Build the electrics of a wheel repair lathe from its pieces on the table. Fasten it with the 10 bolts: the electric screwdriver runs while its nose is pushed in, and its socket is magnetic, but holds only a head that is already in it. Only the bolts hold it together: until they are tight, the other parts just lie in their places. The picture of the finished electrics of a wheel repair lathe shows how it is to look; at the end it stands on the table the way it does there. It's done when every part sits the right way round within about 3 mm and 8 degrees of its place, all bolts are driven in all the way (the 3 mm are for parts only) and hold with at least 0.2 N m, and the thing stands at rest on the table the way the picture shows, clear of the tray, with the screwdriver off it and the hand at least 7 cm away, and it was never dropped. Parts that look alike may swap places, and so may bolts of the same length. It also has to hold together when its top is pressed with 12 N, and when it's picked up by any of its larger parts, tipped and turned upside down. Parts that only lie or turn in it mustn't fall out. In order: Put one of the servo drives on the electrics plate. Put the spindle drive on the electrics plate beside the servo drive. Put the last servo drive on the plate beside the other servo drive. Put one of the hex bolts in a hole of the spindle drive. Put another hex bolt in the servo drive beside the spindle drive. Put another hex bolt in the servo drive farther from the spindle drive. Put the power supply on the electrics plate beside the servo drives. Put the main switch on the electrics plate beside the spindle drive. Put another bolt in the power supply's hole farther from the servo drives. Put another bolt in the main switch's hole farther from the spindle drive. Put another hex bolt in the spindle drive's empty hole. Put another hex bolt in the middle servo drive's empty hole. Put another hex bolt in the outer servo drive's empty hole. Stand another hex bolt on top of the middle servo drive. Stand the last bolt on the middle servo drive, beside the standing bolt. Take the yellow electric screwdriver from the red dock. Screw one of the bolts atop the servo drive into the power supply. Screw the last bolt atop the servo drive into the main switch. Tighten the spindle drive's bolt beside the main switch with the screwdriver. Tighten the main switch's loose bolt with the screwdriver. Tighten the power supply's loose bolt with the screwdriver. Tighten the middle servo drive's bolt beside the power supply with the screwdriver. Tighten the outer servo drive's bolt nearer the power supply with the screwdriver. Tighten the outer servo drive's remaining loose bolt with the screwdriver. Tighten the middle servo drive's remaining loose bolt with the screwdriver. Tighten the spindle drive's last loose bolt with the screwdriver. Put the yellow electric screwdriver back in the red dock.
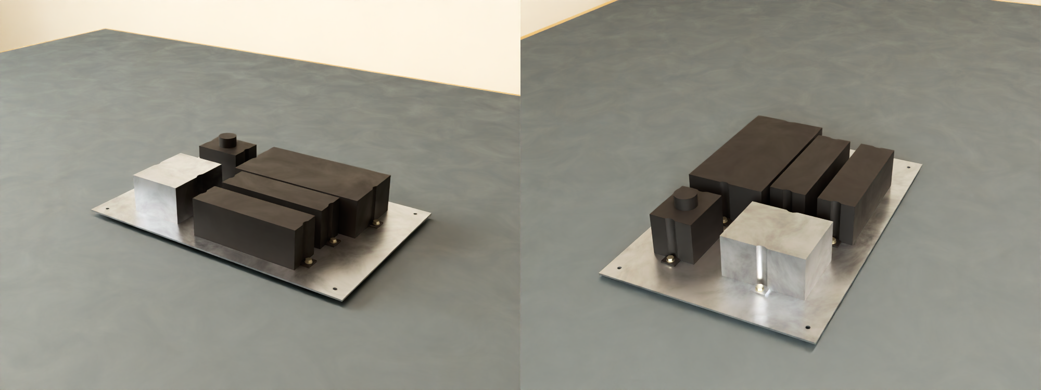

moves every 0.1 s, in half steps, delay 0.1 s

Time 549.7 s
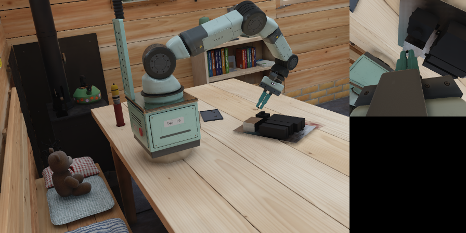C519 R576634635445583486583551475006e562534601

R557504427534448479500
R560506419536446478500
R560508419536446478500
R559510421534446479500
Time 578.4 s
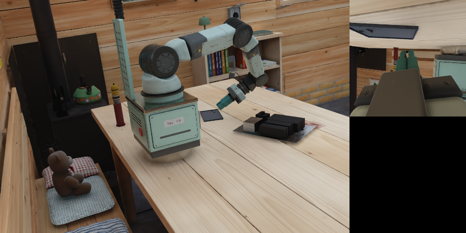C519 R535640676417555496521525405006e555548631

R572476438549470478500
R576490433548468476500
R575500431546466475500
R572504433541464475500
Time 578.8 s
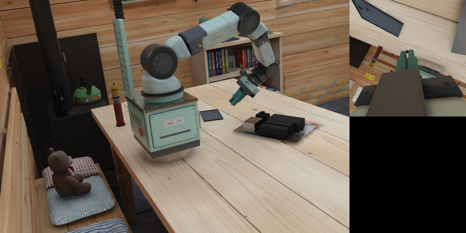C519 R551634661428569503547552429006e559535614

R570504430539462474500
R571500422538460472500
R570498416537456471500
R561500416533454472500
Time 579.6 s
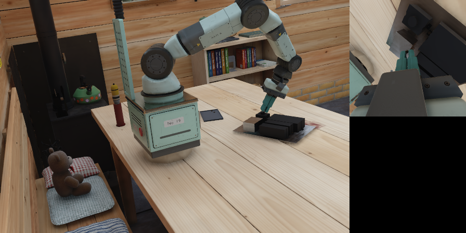C519 R579635626457590510590542506006e560526582

R545508411522448471500
R547512410517446471500
R543518416513448473500
R541526421512452474500
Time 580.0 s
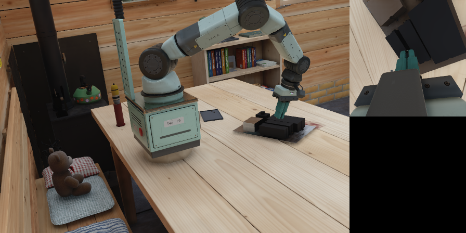C519 R589637606473596512586518547006e557525564

R536534437507460479500
R522536462504472485500
R506536486502484490500
R496532500
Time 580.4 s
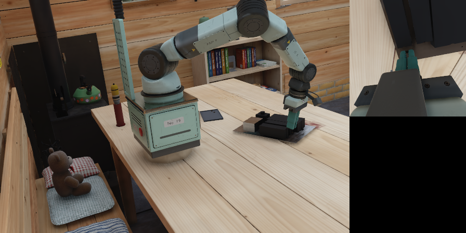C519 R596644593485598512570502572006e555530555

R490526507500498500500
R494512505
hold
R500500500
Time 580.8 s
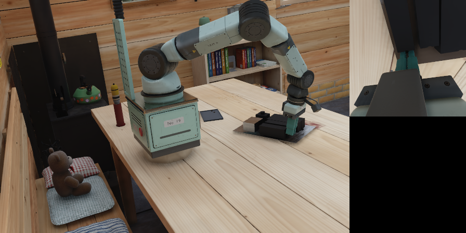C519 R595649593486598511567501574006e556532555

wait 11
R498502501
R499506503
R499510503
R499510503
hold
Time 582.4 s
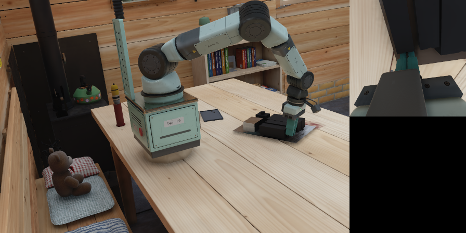C519 R595650593486598511567501574006e557533555

R500504500
hold
hold
hold
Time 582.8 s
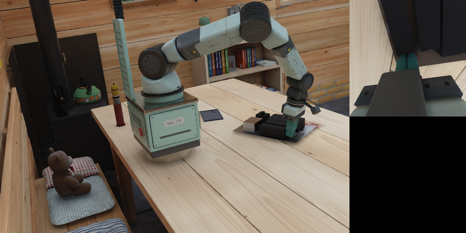C519 R595651594486598511567501574006e557534556

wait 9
R497500499
R497502499
R500506500
R501508502
R501508502
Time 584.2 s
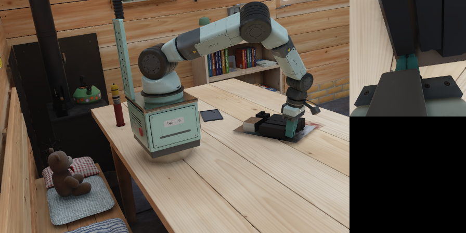C519 R595652593486598511567501574006e557534556

R498508501
R498508501
hold
R500500500
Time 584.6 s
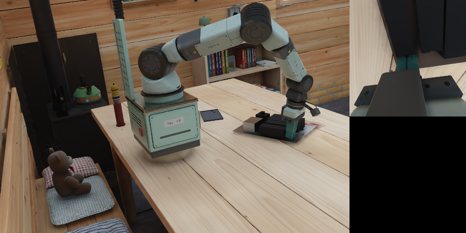C519 R595653593487598511567501574006e558535556

hold
hold
hold
hold
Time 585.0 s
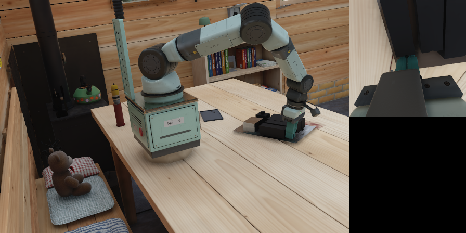C519 R595653593486598511567501574006e558535556

hold
hold
hold
hold
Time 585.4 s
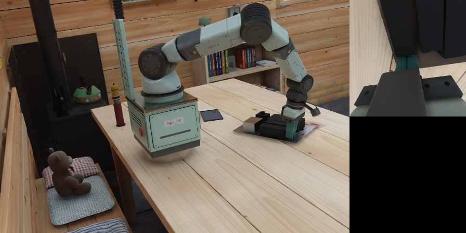C519 R595653593486598511567501574006e558535556

hold
hold
hold
hold
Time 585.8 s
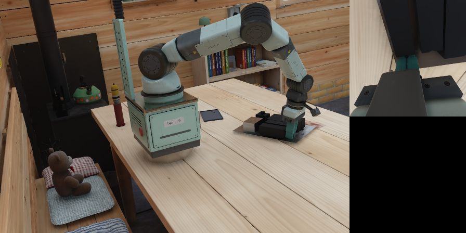C519 R595653593486598511567501574006e558535556

hold
R499500503500500500514
R499500503500500500505
hold
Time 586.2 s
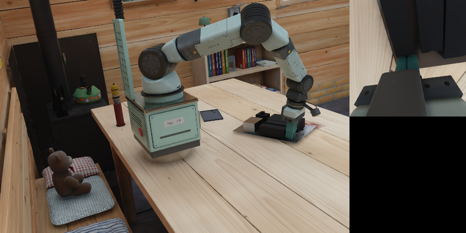C519 R595653594486598511567501574009e558535556

hold
hold
hold
hold
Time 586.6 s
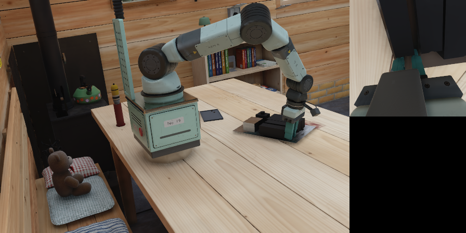C519 R595653594486598511567501574020e558535556

hold
R500498500
R499492498
R501484497500500500511
